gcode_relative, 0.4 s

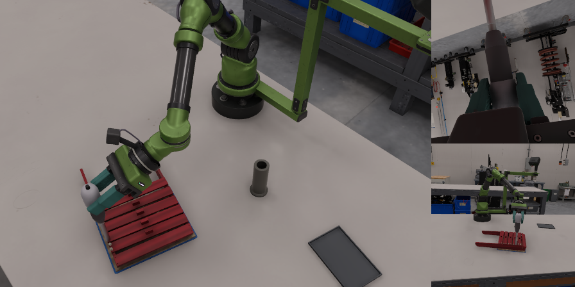R 595 185 202, 85 -22 -48, 25 97 0, 35. Camera 744 731 910, -45 -51 -73, -75 67 0

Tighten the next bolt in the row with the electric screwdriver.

G91 G1 X-0.5 Y-0.8 Z14.3 A0.2 B-0.6 C1.5 S1.1
